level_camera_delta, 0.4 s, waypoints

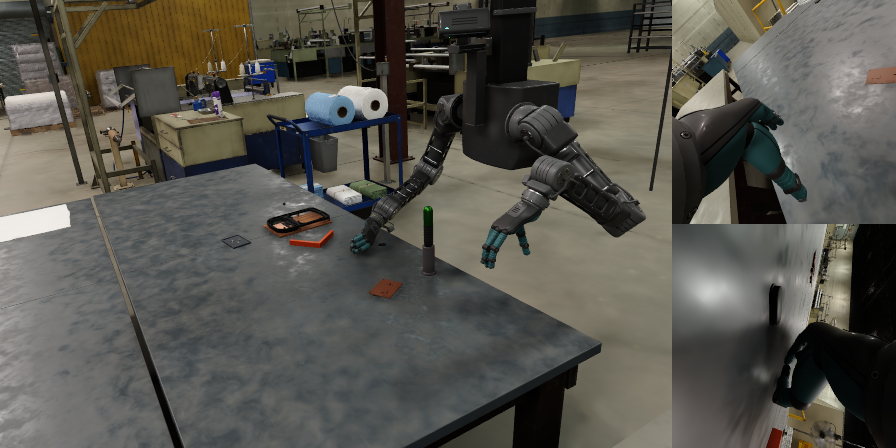R -4 769 1709, -86 51 -5, 6 0 -100, 12, tips 16 28 107, 18 64 108, 7 45 62, -10 43 56. L 376 546 1117, 0 100 0, 95 0 32, 96, tips 15 12 123, 21 -106 124, 4 -106 125, -13 -107 122. Base. Camera 772, -3 36 93, 100 8 0

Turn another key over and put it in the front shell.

R518491500501500484511t500492501i499508500m500499504r500499503 L501500500 B500500500
